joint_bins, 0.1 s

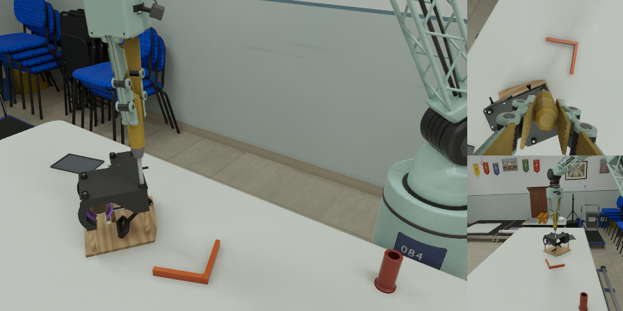R joints 49 28 82 2 71 17, 564 -596 1126, 1 3 -100, 92 40 2, 32. Torso joints 6. Base. Camera 1096 10 1461, -73 -47 -49, -55 83 2

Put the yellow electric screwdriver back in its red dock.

128 128 128 128 128 128 0 128 128 128 128
